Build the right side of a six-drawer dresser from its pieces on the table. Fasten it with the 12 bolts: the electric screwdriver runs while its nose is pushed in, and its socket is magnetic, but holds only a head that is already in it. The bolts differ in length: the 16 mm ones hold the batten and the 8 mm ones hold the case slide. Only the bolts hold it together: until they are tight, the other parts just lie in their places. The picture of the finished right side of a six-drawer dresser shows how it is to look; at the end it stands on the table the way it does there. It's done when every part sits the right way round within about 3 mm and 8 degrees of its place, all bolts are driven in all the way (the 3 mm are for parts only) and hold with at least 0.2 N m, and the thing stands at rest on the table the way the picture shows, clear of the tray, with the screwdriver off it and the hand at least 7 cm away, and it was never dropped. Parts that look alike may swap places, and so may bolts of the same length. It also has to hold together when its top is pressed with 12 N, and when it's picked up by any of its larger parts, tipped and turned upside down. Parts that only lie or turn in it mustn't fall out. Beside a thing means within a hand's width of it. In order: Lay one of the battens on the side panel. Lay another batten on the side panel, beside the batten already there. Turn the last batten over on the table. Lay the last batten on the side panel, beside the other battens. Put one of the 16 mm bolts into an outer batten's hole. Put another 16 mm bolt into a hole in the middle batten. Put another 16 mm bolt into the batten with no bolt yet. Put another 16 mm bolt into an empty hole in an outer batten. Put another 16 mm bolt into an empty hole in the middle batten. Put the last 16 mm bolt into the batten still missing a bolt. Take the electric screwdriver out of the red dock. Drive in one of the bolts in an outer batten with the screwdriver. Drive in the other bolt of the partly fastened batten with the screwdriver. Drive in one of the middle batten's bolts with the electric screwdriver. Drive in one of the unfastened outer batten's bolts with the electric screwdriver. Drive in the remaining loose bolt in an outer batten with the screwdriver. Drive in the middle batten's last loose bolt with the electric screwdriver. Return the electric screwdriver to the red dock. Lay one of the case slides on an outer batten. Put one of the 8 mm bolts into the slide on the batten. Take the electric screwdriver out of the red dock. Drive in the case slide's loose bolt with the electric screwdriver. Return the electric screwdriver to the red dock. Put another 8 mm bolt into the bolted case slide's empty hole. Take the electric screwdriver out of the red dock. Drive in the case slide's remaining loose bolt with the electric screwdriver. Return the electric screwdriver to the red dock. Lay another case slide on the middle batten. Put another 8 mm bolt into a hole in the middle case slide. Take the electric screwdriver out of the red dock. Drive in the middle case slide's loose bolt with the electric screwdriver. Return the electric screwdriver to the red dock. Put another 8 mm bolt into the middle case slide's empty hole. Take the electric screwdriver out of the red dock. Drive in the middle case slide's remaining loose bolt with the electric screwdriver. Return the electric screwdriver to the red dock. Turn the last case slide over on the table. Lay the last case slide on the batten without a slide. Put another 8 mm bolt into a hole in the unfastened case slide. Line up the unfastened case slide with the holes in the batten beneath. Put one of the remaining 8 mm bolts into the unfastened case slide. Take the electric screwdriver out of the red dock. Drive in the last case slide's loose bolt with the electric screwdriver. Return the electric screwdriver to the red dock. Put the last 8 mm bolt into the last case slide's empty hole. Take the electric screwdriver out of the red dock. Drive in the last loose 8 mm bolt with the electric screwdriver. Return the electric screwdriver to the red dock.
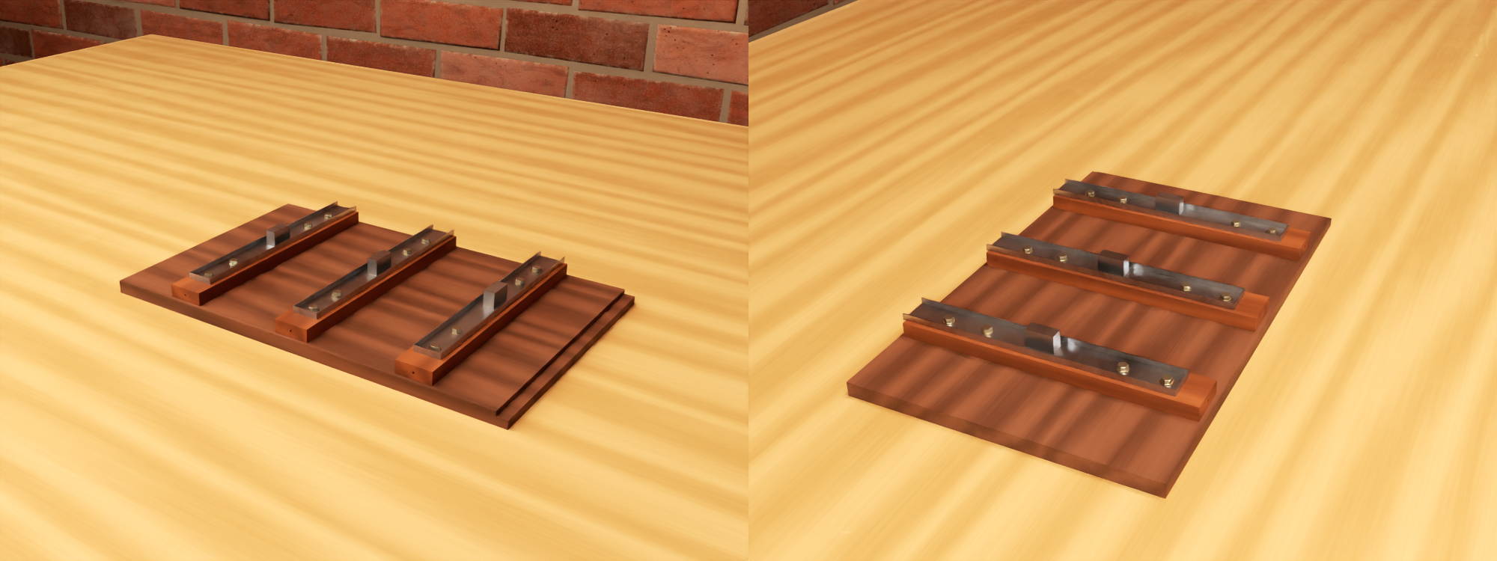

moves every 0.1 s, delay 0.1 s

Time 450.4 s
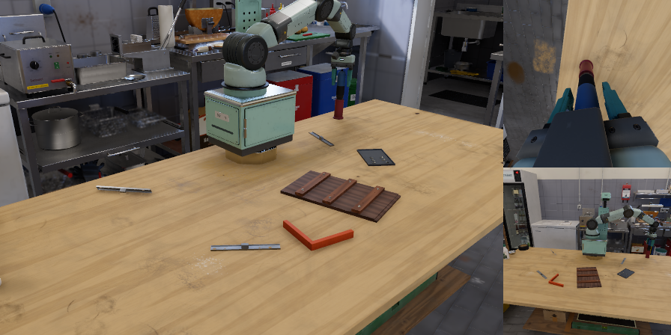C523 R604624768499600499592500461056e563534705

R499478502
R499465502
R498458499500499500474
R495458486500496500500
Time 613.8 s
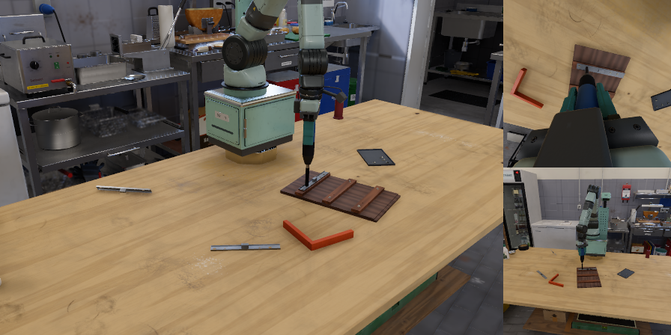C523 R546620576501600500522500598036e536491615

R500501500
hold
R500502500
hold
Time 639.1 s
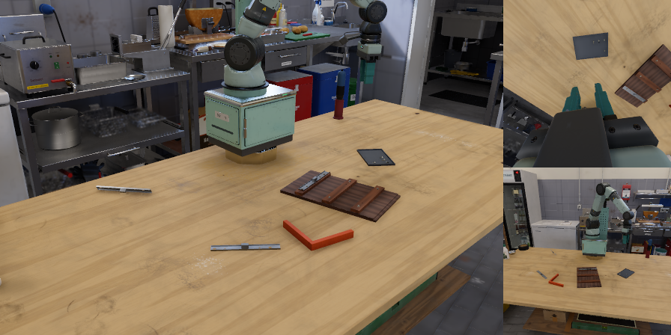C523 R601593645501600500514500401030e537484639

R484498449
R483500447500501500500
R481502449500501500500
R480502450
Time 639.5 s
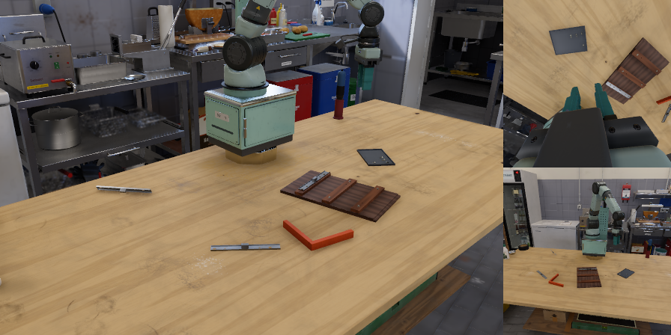C523 R594593623501600500513500401030e531483633

R480502449499502501500
R481504450
R479505452500501500500
R477505454
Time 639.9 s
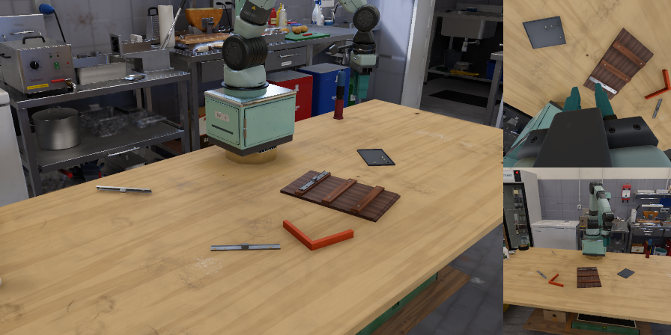C523 R585595601500600500511500401030e528483626

R476506454500501500500
R477507454
R478507454499501500500
R478507454
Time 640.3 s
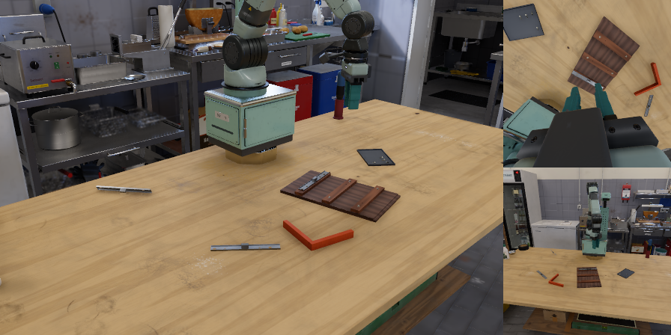C523 R575598581501600500510500401030e525485618

R476507455499501500500
R476506456500501500500
R474507456
R472509457500501500500
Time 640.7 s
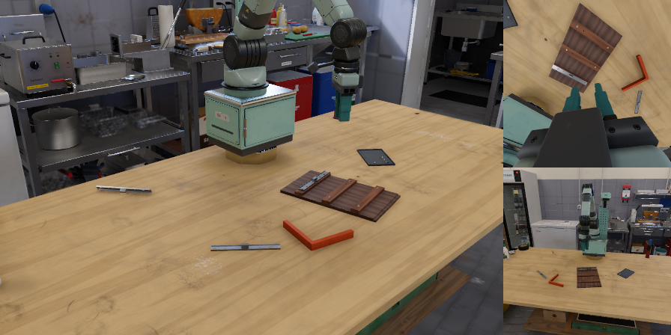C523 R564601562500600500509500400030e523489608

R470510458499501500500
R470510459499501500500
R469511458
R468513458
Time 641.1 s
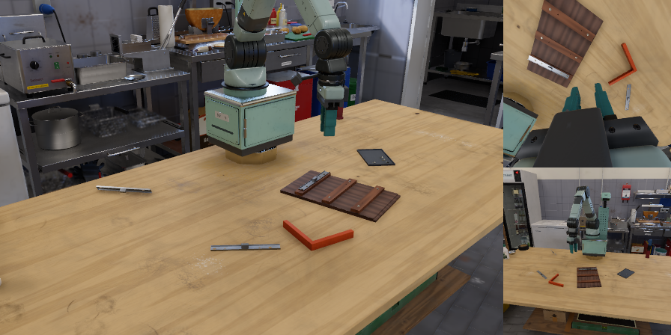C523 R551605544500600500508500400030e518494597

R466514459500501501500
R468514464
R466516466499501500500
R465517468
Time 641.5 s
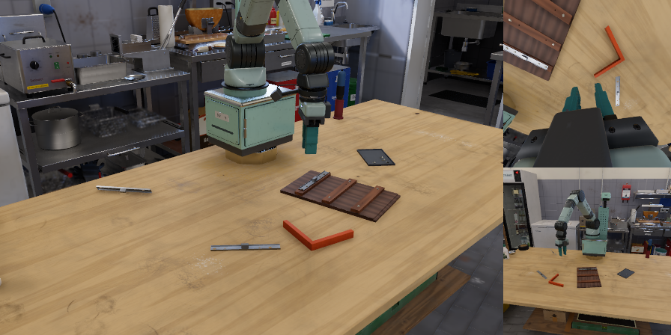C523 R538611529500600500507500400030e514500589

R465517469
R463518467500501500500
R463521467
R463524469
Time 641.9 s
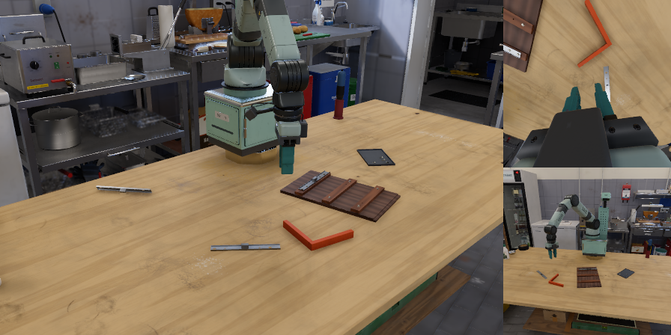C523 R520620513500600500506500400030e505512576

R464527472
R464530473499501500500
R467534477
R473536481
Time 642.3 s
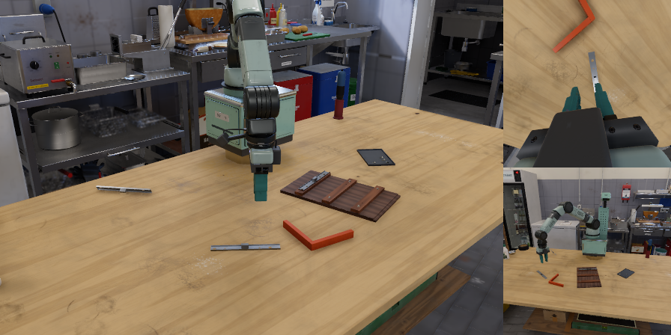C523 R505633501500600500505500400030e497526567

R479536487
R488530492
R494524496
R497517498
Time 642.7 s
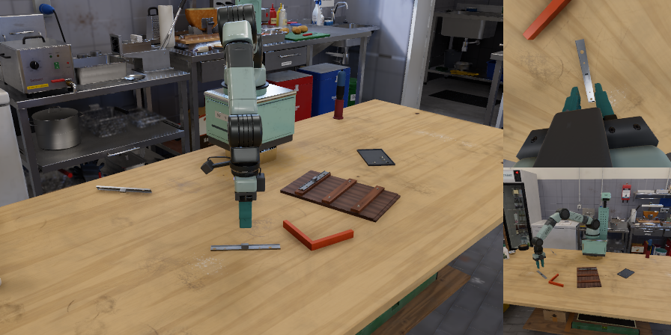C523 R499646497500600500505500400030e494538562

R498514499
R498512499
R499509500
hold
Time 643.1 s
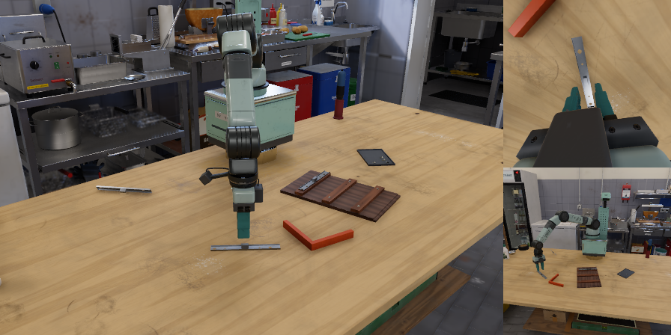C523 R498651497500600500505500400030e493542561

hold
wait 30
R500501500
R501506501
R501512502501501500500
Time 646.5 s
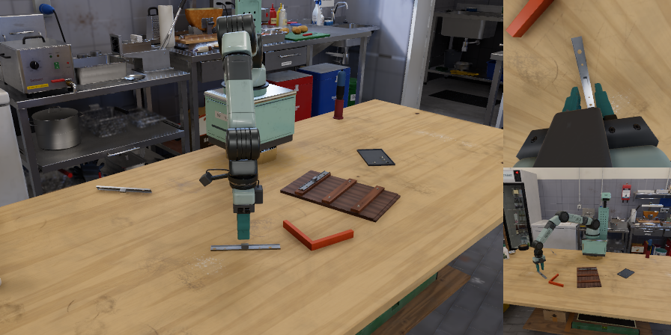C523 R498652497500600499505499400030e494543561

R501516502
R501516501
R501512500
R500509501
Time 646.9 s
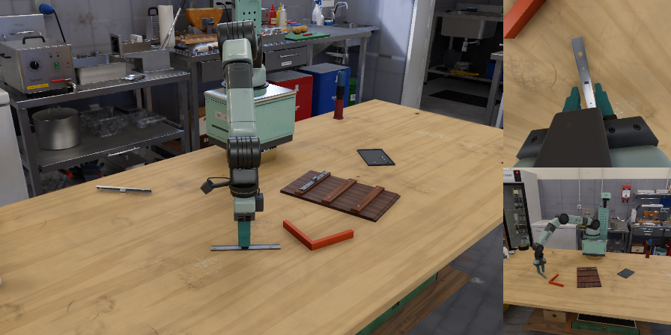C523 R499658498500600500504500400030e494547560

R500505500
hold
hold
hold
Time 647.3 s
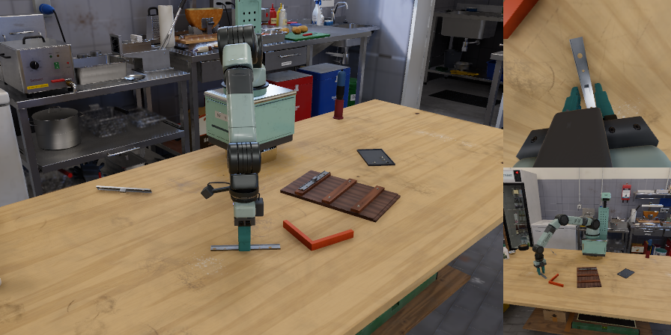C523 R499660498500600500504500400030e494548559

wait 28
R500500500500500500470
hold
hold
hold
hold
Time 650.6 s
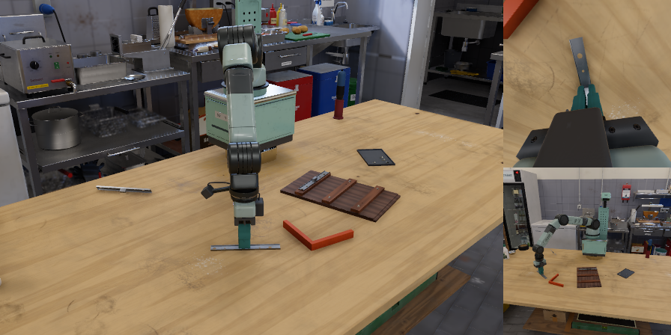C523 R499660498500600500504500400007e494548559

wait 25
R500495500
R501485500
R508476505500498500500
R520471513500495500500
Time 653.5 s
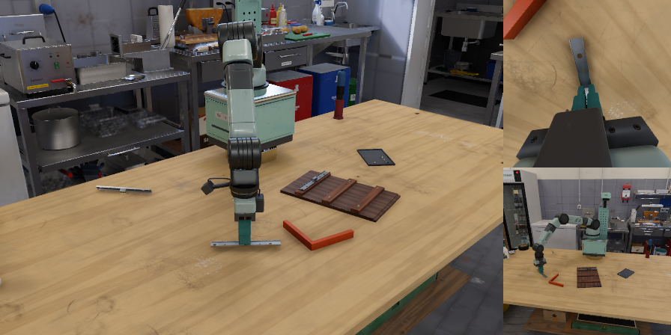C523 R500654499500600500505500400007e495543561

R529475520500493500500
R535482526500491500500
R538488531500490500500
R539491534500490500500
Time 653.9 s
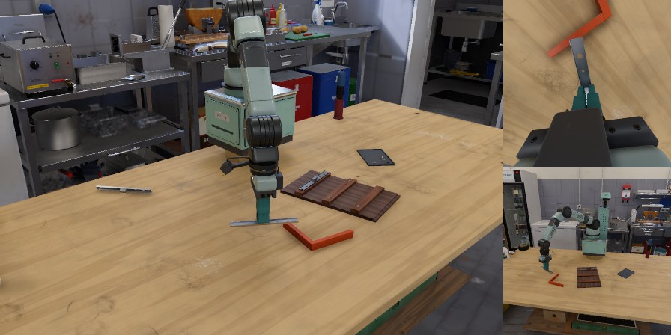C523 R512646508500600500516500401007e499532564

R537493534501489500500
R537495533501489500500
R537497533500489500500
R537498536500488500500
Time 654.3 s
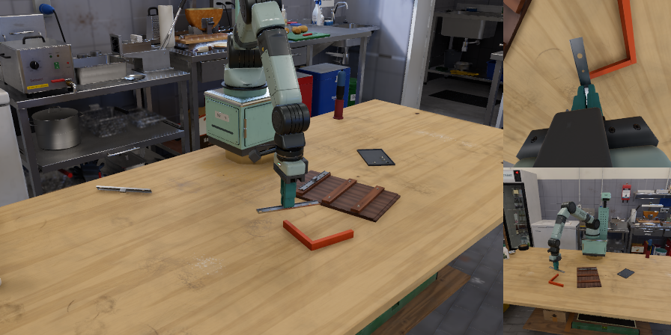C523 R529644523500600500532500405007e508522570

R535500537500488500500
R536500537500487500500
R533500537501487500500
R533501538501487500500
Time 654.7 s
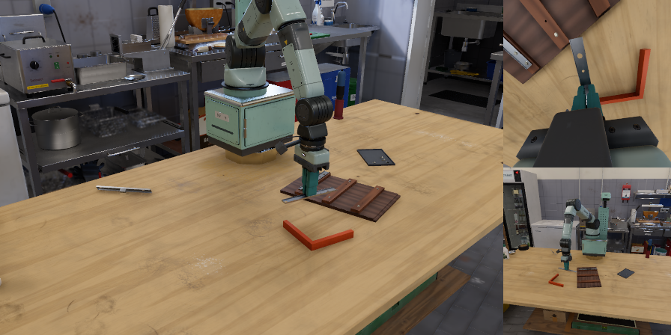C523 R546644541500600500551500414007e521516577

R533502539500486500500
R532502541500486500500
R532503540500486500500
R532504538500485500500
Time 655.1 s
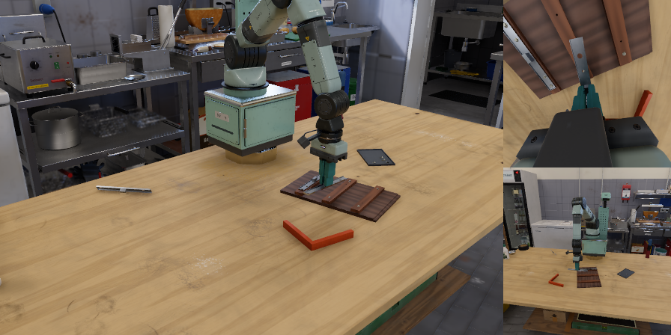C523 R560645558500600500568500427007e533513583

R528506533500486500500
R523510528500488500500
R516513520501492500500
R510514513500495500500
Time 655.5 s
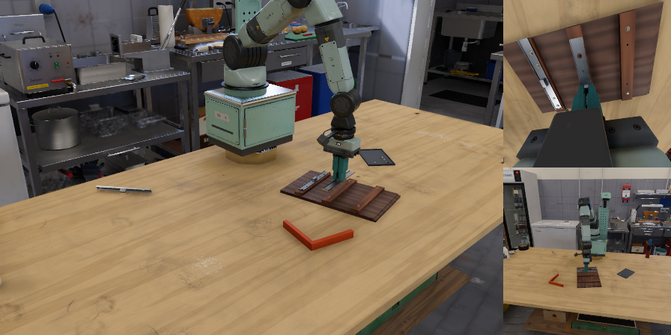C523 R570649570500600500580500440007e543515588

R505513506500498500500
R502511503
R500508501
R500503500
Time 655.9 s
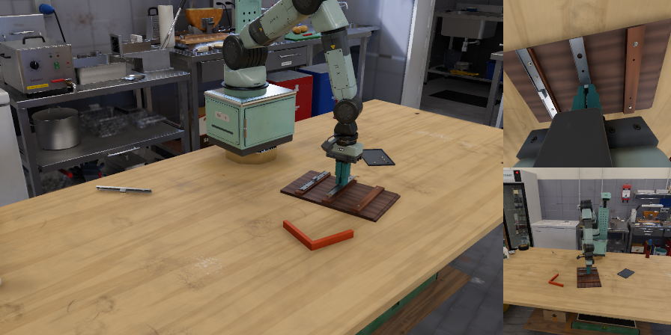C523 R572653572500600500581500441007e546519588

hold
hold
R500500500
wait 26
R500501501
R499502501500501499500
hold
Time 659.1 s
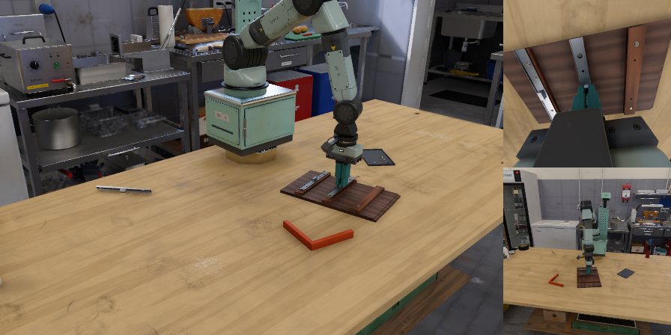C523 R572654572500600500581500441007e546519588

R500501500
hold
R500501500
hold
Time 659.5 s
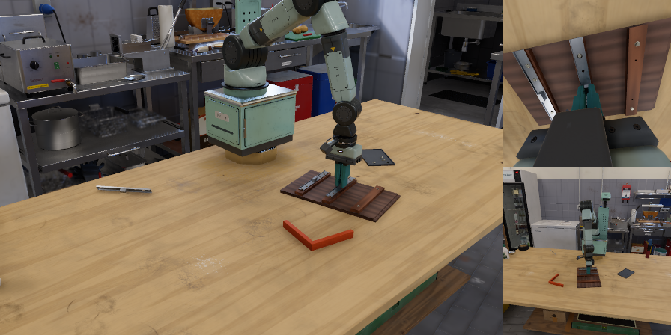C523 R572654572501600500580499441007e546519587

R500501500
R500502500
hold
R500501500
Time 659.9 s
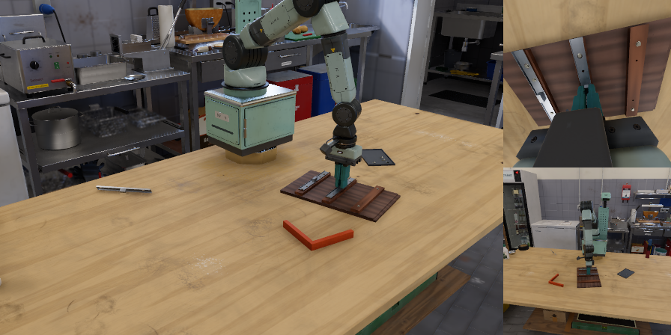C523 R572655572501600500580499441007e547520587

hold
R500501500
hold
hold
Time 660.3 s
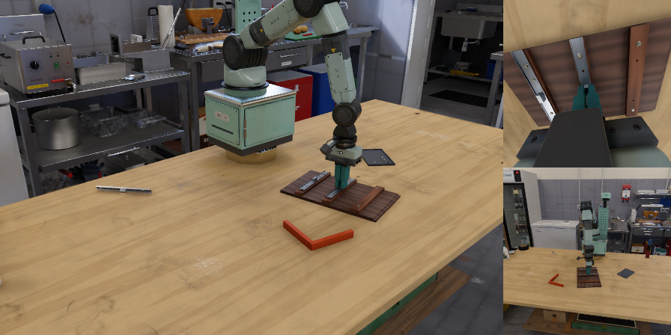C523 R572655572501600500581499441007e547520587

hold
R500501500
hold
hold
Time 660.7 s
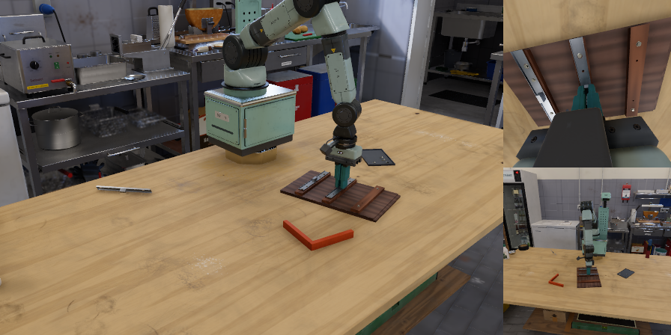C523 R572655572500600500581500441007e547520587

hold
hold
hold
hold
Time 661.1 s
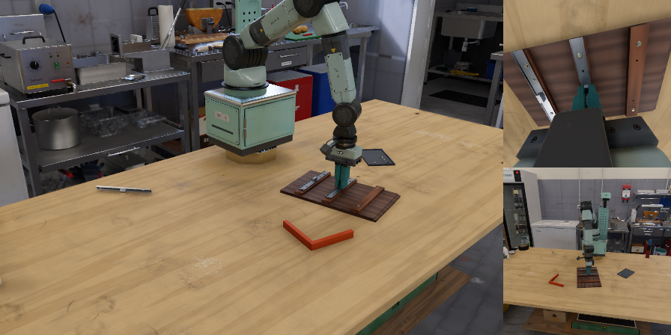C523 R572655572500600500580500441007e547520587

R500501500500498500500
R500502500500497500500
R500501501
hold
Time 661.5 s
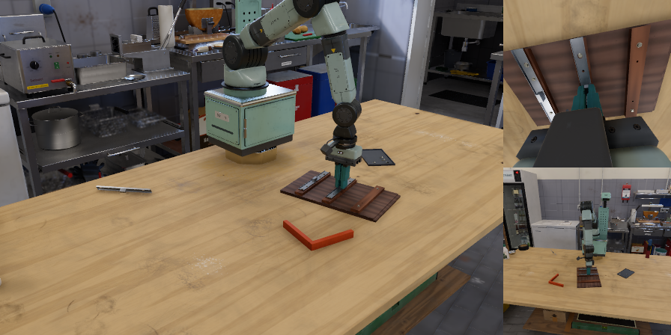C523 R572655572501600500582499442007e547520587

R500501501500501500500
R500501500500505500500
R500501500500505500500
hold
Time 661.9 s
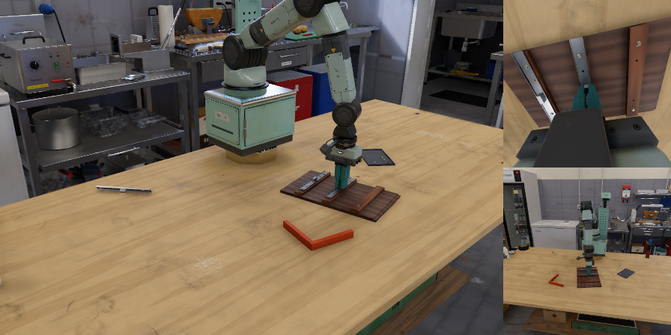C523 R572655573501600500579499439007e547520587

R500501500500498500500
R500501500500495500500
R500501500500495500500
R500502500500498500500
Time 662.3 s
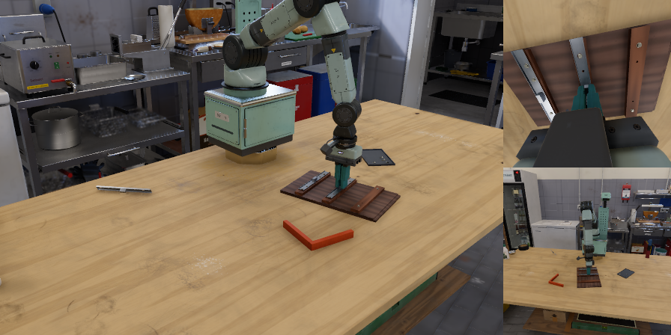C523 R572655573501600500582499443007e547520587

R500501500500502500500
R500501499500505500500
R499501499500505500500
hold
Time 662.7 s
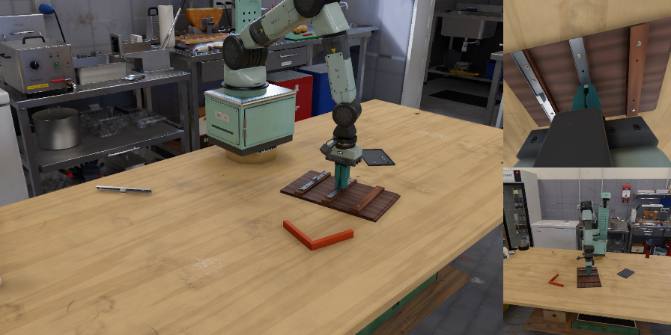C523 R572655573500600500579500439007e547520587

R500501499500499500500
R500501499500496500500
R500501500500496500500
hold
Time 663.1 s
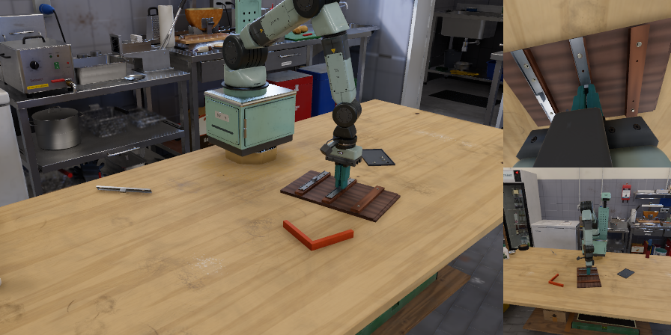C523 R572655572500600500581500442007e547520587

R500501500500500500500
R500501500500503500500
hold
R500501500500500500500
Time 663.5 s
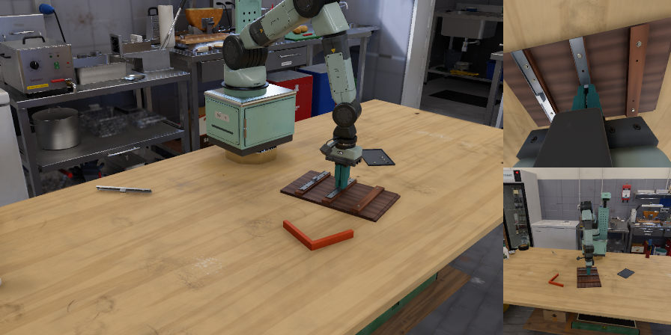C523 R572655572501600500580500440007e547520587

hold
hold
hold
hold
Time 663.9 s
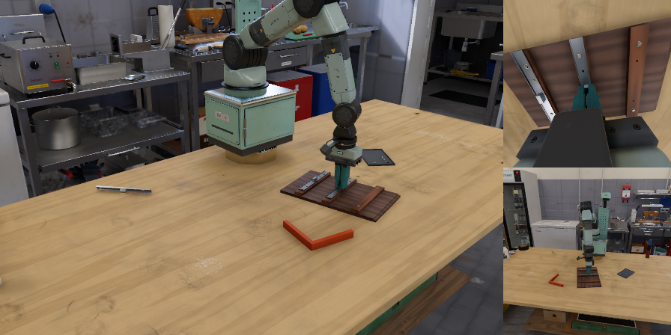C523 R572655572501600500580500440007e547520587

Re491502491
hold
hold
R500500501500500500514
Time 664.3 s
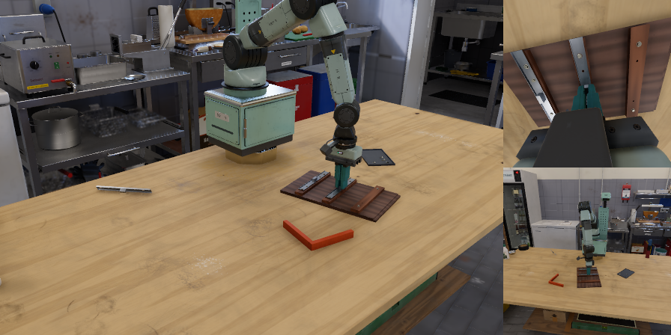C523 R572655573500600500580500441007e544521585

R500500501500500500503
hold
hold
R500499500
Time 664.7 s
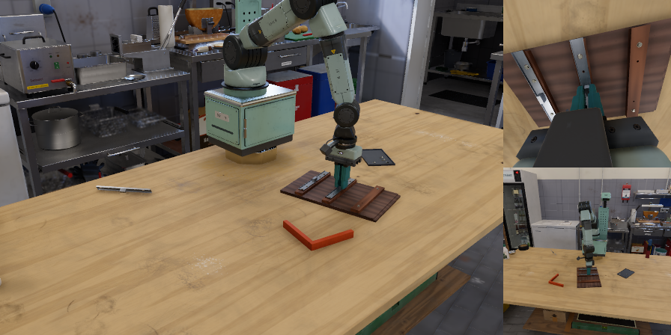C523 R572655573500600500580500441010e545521585

hold
R500498499500500500520
hold
hold
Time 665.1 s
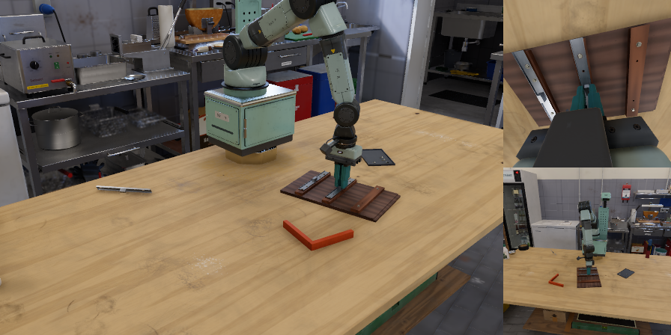C523 R572655573500600500580500441016e544520585

hold
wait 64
R500499501
R501490501500499500500
R502481503500497500496
